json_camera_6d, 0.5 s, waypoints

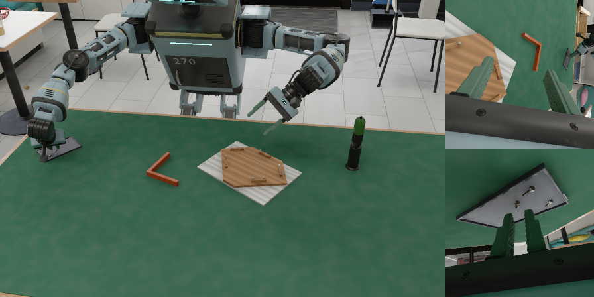R -648 -9 1688, -15 27 95, -96 19 -21, 15. L 116 -82 1420, -74 63 22, -66 -75 -7, 69. Base. Camera 1752, -4 -81 -59
{"right": {"position": [-0.648, -0.009, 1.688], "rotation": [0.238, 0.944, -0.229, -0.960, 0.192, -0.206], "gripper": 0.015}, "left": {"position": [0.116, -0.082, 1.420], "rotation": [-0.116, 0.198, -0.973, -0.660, -0.747, -0.073], "gripper": 0.069}, "base": [0.000, 0.000, 0.000]}

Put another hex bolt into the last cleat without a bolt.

{"right": {"position": [-0.648, 0.005, 1.697], "rotation": [0.237, 0.944, -0.230, -0.961, 0.193, -0.198], "gripper": 0.015}, "left": {"position": [0.116, -0.082, 1.419], "rotation": [-0.116, 0.197, -0.973, -0.660, -0.748, -0.073], "gripper": 0.069}, "base": [0.000, 0.000, 0.000]}
